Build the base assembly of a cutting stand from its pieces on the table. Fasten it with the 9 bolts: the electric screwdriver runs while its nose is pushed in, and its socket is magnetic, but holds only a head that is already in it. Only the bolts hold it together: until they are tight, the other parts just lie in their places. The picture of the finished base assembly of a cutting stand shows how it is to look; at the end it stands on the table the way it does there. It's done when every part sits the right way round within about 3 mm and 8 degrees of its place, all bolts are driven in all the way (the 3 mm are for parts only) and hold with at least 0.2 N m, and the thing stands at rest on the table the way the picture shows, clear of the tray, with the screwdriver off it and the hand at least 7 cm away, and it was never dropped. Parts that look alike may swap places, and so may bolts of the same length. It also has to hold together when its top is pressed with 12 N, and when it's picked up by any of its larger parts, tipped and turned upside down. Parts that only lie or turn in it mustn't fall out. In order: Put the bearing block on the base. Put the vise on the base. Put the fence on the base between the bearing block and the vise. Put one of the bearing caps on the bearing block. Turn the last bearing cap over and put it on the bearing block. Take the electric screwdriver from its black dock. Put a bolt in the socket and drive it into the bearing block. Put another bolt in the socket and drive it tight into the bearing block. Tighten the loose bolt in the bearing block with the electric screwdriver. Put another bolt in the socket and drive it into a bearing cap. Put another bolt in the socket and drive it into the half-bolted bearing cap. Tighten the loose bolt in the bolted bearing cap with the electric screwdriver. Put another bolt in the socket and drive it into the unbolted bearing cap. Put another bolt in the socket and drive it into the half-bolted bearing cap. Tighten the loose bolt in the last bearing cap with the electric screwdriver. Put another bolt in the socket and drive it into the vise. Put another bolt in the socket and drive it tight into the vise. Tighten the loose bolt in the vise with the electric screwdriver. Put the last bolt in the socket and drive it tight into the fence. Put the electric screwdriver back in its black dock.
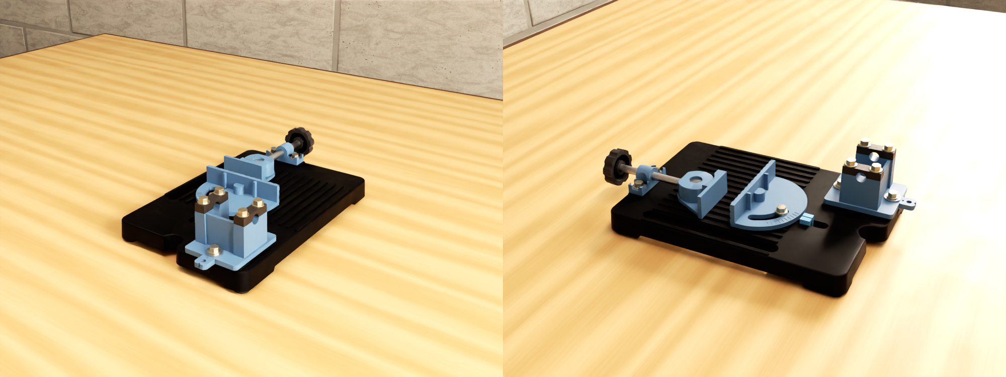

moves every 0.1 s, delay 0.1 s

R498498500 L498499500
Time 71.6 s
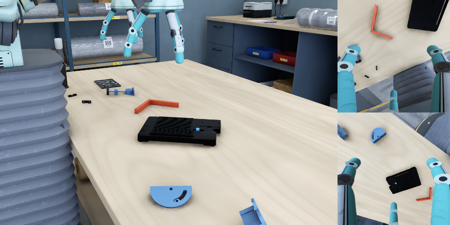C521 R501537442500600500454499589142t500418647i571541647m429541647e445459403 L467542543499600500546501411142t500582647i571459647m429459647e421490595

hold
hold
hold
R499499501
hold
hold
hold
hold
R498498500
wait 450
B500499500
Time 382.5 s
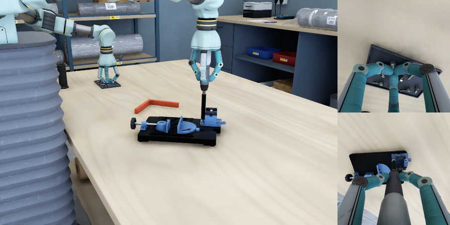C521 R533569506499600500574500432022t500481646i517510646m484509646e489497452 L427613658499600500598501479001t500508632i508495632m493496631e364535633

Rt502524487
Rt502524487 Lt500496498m501501500
R499500499t502524487 L499497499
R499501499t502524487 L499493499
R499503499t502524486i468479474 L499487499
R498505498t502524487 L500482498m503502497
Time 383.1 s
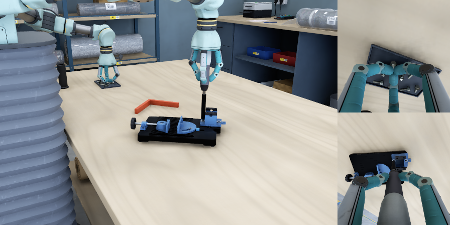C521 R533569506499600500574500432022t500481646i517510646m484509646e489497452 L427612658499600500598501479001t500508633i508495633m493496632e364535633

R498505498t502524487 L500473498
Rt502524487i469480475 L500462498
Rt502524486 L500453497499501499500
R499503498t502524486 L501452492498502498500
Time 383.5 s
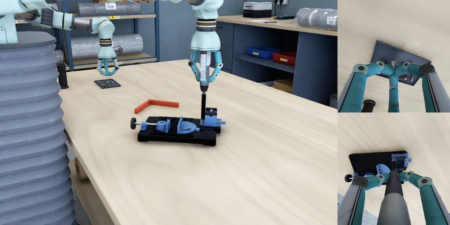C521 R532570506500600500574500432022t500481646i517510646m484510646e489497452 L427600658500600500598500479001t500508633i508495633m494496631e361528635

Rt502524487 L503461481496504496500
Rt502524487 L506474467493507492500
Rt502524487 L508487453489511488500
Rt502524486 L509494443487513485500
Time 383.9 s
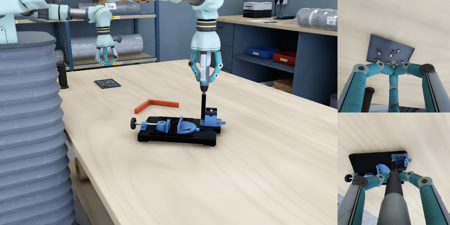C521 R532570506500600500574500432022t500481646i517510646m484510646e489497452 L429589650507600494596492473001t500508633i508495633m494496631e358524637

Rt502524486 L510497437487514483500e480518497
Rt502524486 L511497434487514481500
Rt502524487 L511497433488514480500
Rt502524487m527484481 L511497434488514479500
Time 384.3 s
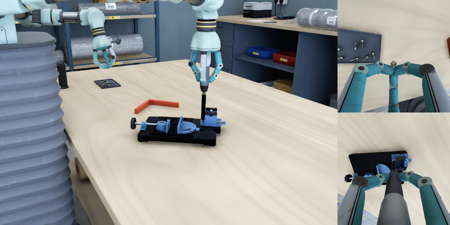C521 R532570506500600500574500432022t500481646i517510646m484510646e489498452 L434588627525594476586467460001t500508633i508495633m494496631e349529636

Rt502524486 L511498434488513479500
Rt502524486 L511498434489513478500
Rt502524486 L511498434490512477500
Rt502524487 L511498434491511477500
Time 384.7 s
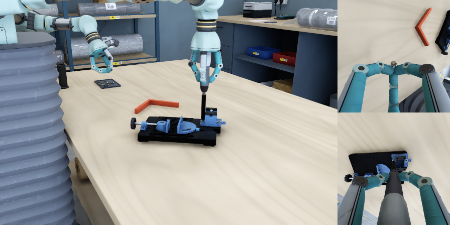C521 R532570506500600500574500432022t500481646i517510646m484509646e489498452 L438588603542580458566441453001t500508633i508495633m494496631e343536634

Rt502524487 L510498439492510478500
Rt502524487 L509498446493508480500
Rt502524486 L507498459495506484500
Rt502524487 L504499473496504490500
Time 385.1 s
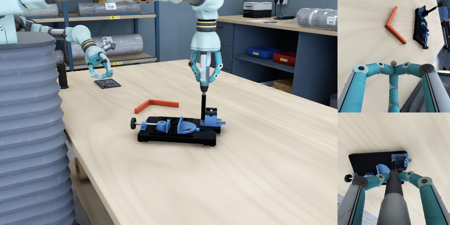C521 R532570506500600500574500432022t500481646i517510646m484509646e489498452 L442587582555563446542422453001t500508633i508495633m494496631e341545630

Rt502524487 L502499486498502495500
Rt502524487
Rt502524487
Rt502524487
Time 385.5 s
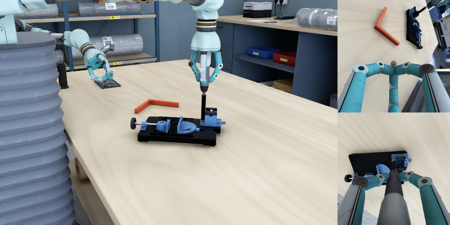C521 R533570506500600500574500432022t500481646i517510646m484509646e489498452 L443587577558558442536419454001t500508633i508495633m494496631e341549628

Rt502524487
Rt502524486
Rt502524486
Rt502524486
Rt502524487m527485481
Rt502524487
Rt502524486
Rt502524486
Rt502524486
Rt502524486
Rt502524486
Rt502524486
Rt502524486
Rt502524486
Rt502524486
Rt502524486
Rt502524486
Rt502524486
Rt502524486
Rt502524486
Rt502524486
Rt502524486
Rt502524487
Rt502524487
Rt502524486
Rt502524486
Rt502524486
Rt502524487m527485482
Rt502524487
Rt502524487
Rt502524486i469479475
Rt502524486
Rt502524487
Rt502524487
Rt502524487
Rt502524487
Rt502524487
Rt502524487
R499499499t502524487
R499495499t502524487
R499489498t502524487
R499482498t502524486
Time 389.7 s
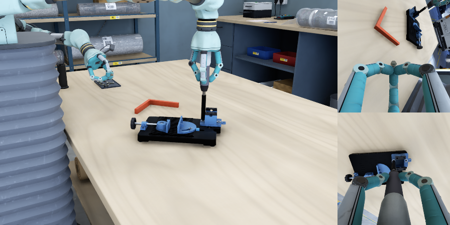C521 R533569506499600500574500432022t500481646i517510646m484509646e489497452 L443587577558558443536419454001t500508633i508495633m494496631e341549628

R499475499t502524487
R499473499t502524487
R498473499t502524487
R497473501t502524487 L499499499
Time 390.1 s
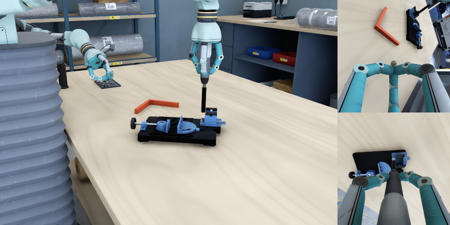C521 R533562506499600500574500432022t500481646i517510646m484509646e488493451 L443587577558558443536419454001t500508633i508495633m494496631e341549628

R489477505501500501500t502524487
R480482510502500503500t502524487
R467485517504500504500t502524487i468480475
R456485523505500505500t502524487
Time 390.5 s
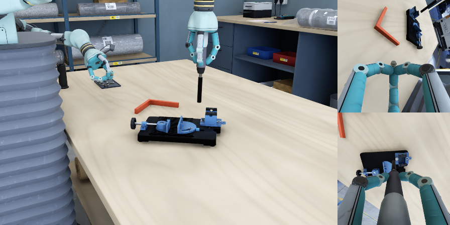C521 R528555508497600501574503432022t500481646i517510646m484509646e488489451 L443587577558558443536419454001t500508633i508495633m494496631e341549628

R448484527506500506500t502524487
R445483529507500507500t502524486i468479474
R444483529507500507500t502524486
R444483529507500507500t502524486
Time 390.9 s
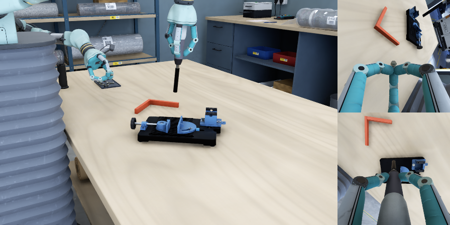C521 R510549519490599509573513433022t500481646i517510646m484509646e487487449 L443587577558558442536419454001t500508633i508495633m494496631e341549628

R445483529507500507500t502524486
R445483529507500507500t502524486
R445483530506500508500t502524486i469479475
R446483530506500507500t502524486
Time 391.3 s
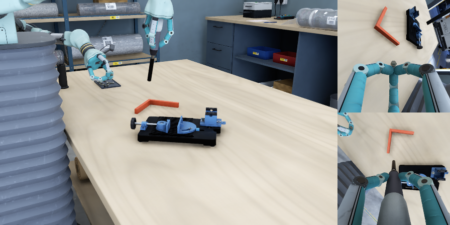C521 R490544530482597517571525435022t500481646i517510646m484509646e487487450 L443587577558558443536419454001t500508633i508495633m494496631e341549628

R447483530507500507500t502524486
R448484529507500507500t502524486
R453485525506500507500t502524486
R460487520505500505500t502524486
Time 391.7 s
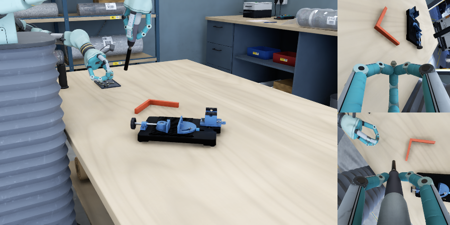C521 R471538542474593525569536437022t500481646i517510646m484509646e487488456 L443587577558558442536419454001t500508633i508495633m494496631e341549628

R473490513504500504500t502524486
R483494507t502524486
Rt502524486
R497498499t502524486 Li496504496
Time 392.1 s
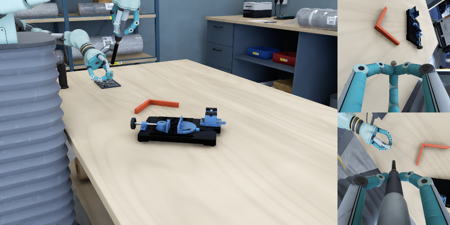C521 R461536547470591528567541438022t500481646i517510646m484509646e487489460 L443587577558558442536419454001t500508633i508495633m494496631e341549628

Rt502524486m526485482
Rt502524486
Rt502524486
Rt502524486
Rt502524486
Rt502524486
Rt502524486
Rt502524486
Rt502524486
Rt502524486
Rt502524486
Rt502524486
Rt502524486
Rt502524486
Rt502524486
Rt502524486
Rt502524486m526484482
Rt502524486
Rt502524486
Rt502524486i468479474
Rt502524486
R499498500t502524486 L499499498501501499500
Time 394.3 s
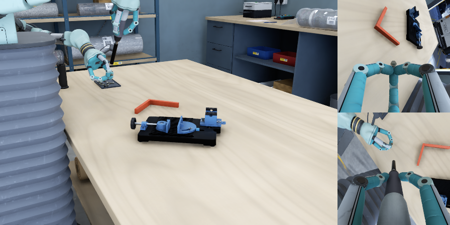C521 R461536547470591528567541438022t500481646i517510646m484509646e487489460 L443587577558558442536419454001t500508632i508495632m494496631e341549628

R499499502501500499500t502524486 L499499498503502497500
R497502509501499499500t502524486 L499499498508507493500
R494506518502497499500t502524486 L499498499515514486500
R491510527502495499500t502524486 L500498499523522479500
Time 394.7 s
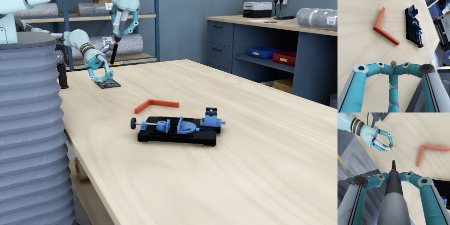C521 R461537549471591529568541439022t500481646i517510646m484509646e487489462 L443587577558558443528420447001t500508632i508495632m494496631e340549628

R490512532503494498500t502524486 L500498499529529473500
R490511529502495498500t502524486m526485482 L499498499531531471500
R493509521502497498500t502524486i469479474 L499499499529529473500
R495507512502498499500t502524486 L499498498522522479500
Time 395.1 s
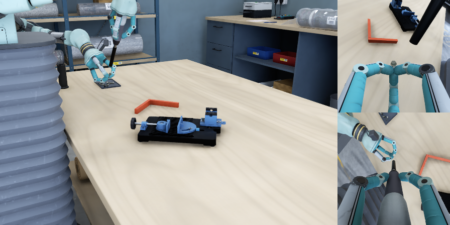C521 R458541561470591529573541445022t500481646i517510646m484509646e486492472 L443587577557559443482442421001t500508632i508495632m494496631e341547629

R496506505t502524486 L499498498514514487500
R497505502t502524486i469479475 L499498498507507493500
R498504501t502524486 L500498499503503497500
R498503500t502524486
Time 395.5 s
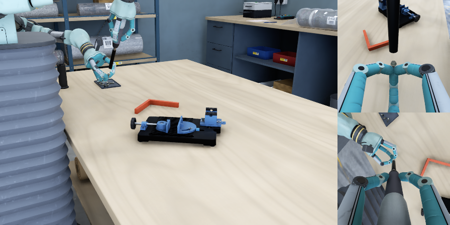C521 R456544563470591530573542447022t500481646i517510646m484509646e485494476 L443587577557559443460460418001t500508632i508495632m494496631e342546630

R498502500t502524486
R498501499t502524486
R498501499t502524486
Rt502524486m526485483
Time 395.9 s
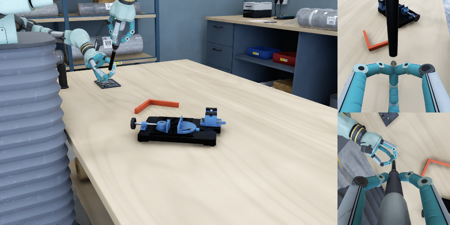C521 R456546564470591530573542446022t500481646i517510646m484509646e485495476 L443587577557559443459461418001t500508632i508495632m494496631e342546630

Rt502524486i469478475
Rt502524486
Rt502524486
Rt502524486
Rt502524486 L499499498
Rt502524486
Rt502524486
Rt502524486
Rt502524486
Rt502524486
Rt502524486
Rt502524486
Rt502524486
Rt502525486
Rt502525486
Rt502524486
Rt502524486i470479475
Rt502524486
Rt502525486i469478475
Rt502525486
R499499499t502525486
R498502499499501500500t502524486i470478475
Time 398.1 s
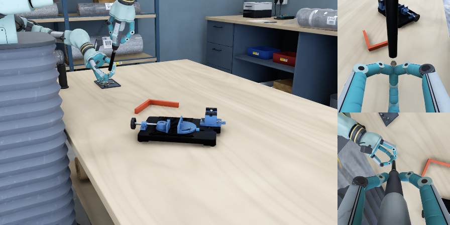C521 R456546564470591530573542446022t500481646i517510646m484509646e485495477 L443587577557559443459460418001t500508632i508495632m494496631e342546630

R497504499499502501500t502525486
R497504500t502525486
R497503500500501500500t502525486 L500498499
R498502500t502524486
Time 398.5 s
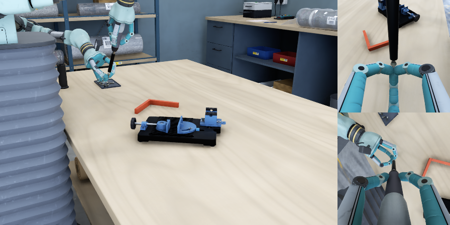C521 R455548564470591530572542445022t500481646i517510646m484509646e485496477 L443587577557559443459460418001t500508632i508495632m494496631e342546630

R498502499t502524486m525485483
R498501499t502525486 L499498498
R499500499500499500500t502525486
R500499499501497499500t502525486
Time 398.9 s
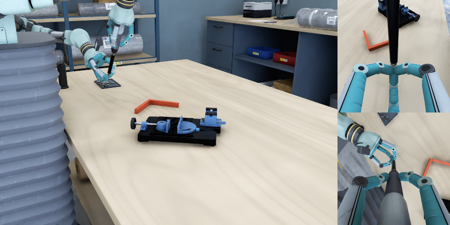C521 R455549565470591530572542445022t500481646i517510646m484509646e485497478 L443587577557559443459460418001t500508632i508495632m494496631e342546630

R500499498t502524486
R499499499499503501500t502524486
R499498499498506502500t502524486i469478475
R498497498500500500500t502525486
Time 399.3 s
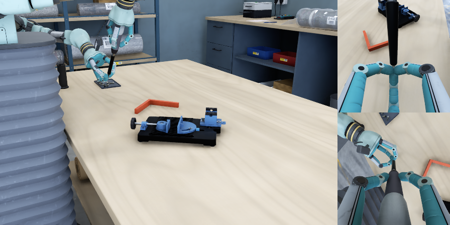C521 R455550565470591529573542446022t500481646i517510646m484509646e485498478 L443587577557559443459460418001t500508632i508495632m494496631e342546630

R499497497502496498500t502525486
R500498497500500500500t502525486i470479476
R500498498499504501500t502525486
R500498499500500500500t502524486i469478475
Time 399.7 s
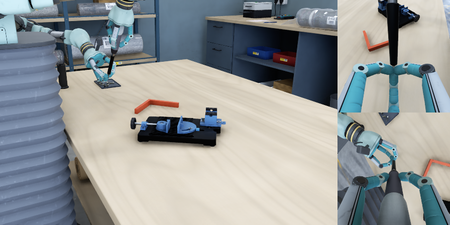C521 R454550565470591530573542446022t500481646i517510646m484509646e485498478 L443587577557559443459461418001t500508632i508495632m494496631e342546630

R499498499502495498500t502524486
R499498499501497499500t502525486
R499499498500501500500t502525486
Rt502525486i470479476
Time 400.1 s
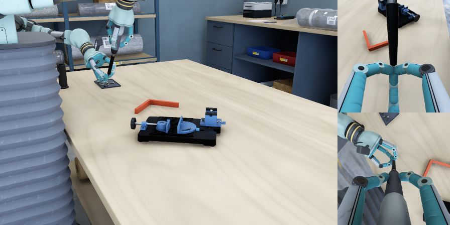C521 R454550565470591530574542447022t500481646i517510646m484509646e485498478 L443587577557559443459460418001t500508632i508495632m494496631e342546630

Rt502524486
Rt502524486i469479475
Rt502524486i469478475
Rt502525486
Rt502525486
Rt502524486
Rt502524486
Rt502524486
Rt502525486
Rt502524486
Rt502524486
Rt502524486
Rt502524486
Rt502524486
Rt502524486
Rt502524486
Rt502524486
Rt502524486
Rt502524486
Rt502524486
Rt502524486
Rt502524486
Rt502524486
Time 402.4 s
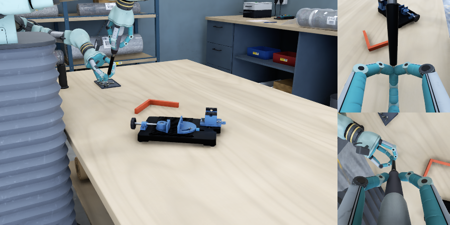C521 R454550565470591530572542445022t500481646i517510646m484509646e485498478 L443587577557559443459460418001t500508632i508495632m494496631e342546630

Rt502524486
Rt502524486
Rt502525486
Rt502524486
Rt502524486
Rt502524486
Rt502525486
Rt502524486
Rt502524486
Rt502524486
Rt502525486 Lt500497498i496504497
Rt502524486 Lt500499499i498502498m501501499
Rt502524486 Lt500501500i501500500m499500500
Rt502524486 Lt500502500i502499500m498499500
Rt502525486 Lt500503500i503498500m497498500
Rt502525486i470479476 Lt500504500i504498500m496498500
Rt502525486 Lt500506500i505497500m495497501
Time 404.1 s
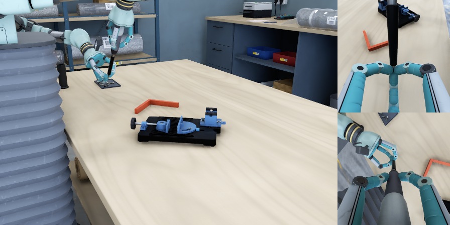C521 R454551565470591530572542445022t500481646i517510646m484509646e485498478 L443587577557559443459460418004t500510633i509494632m492495631e342546630

Rt502525486 Lm495497501
Rt502525485i469478475 Li502499500
Rt502525485
Rt502525486
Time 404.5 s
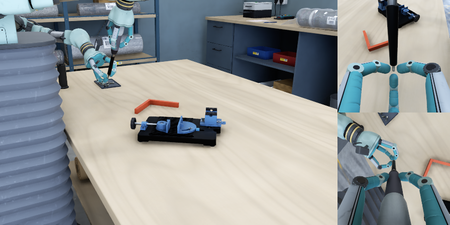C521 R454551565470591530572542445022t500481646i517510646m484509646e485498478 L443587577557559443459460418016t500516633i514492632m487492632e342546630

R500494497t502524486i470479476m524485483
R502490496t502524486
R505485494t502525486 L499498499
R508482491499501500500t502525486i469478475 L498497500t500498500i499501500m501501500
